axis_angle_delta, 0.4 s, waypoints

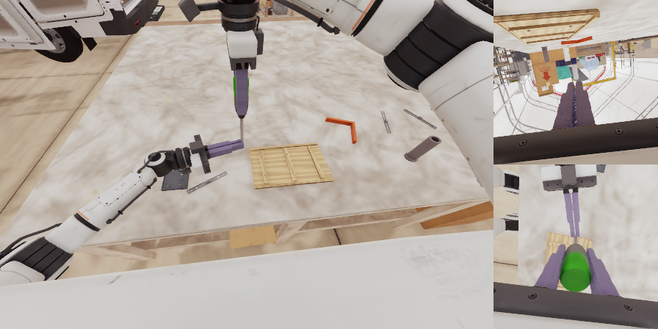R 521 -32 293, 0 1 -100, 100 3 0, 38. L 517 -23 139, 27 -96 -7, 96 27 0, 3. Base. Camera 141 -8 563, 56 -6 -82, -11 -99 0

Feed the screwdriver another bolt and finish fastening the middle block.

right position: 0.0 0.0 0.0; rotation: -0.65 -0.76 -0.04 0.1; gripper: 2.8
left position: 0.0 0.0 1.2; rotation: -0.78 0.60 -0.18 0.4; gripper: 0.5
base: 0.0 0.0 0.0
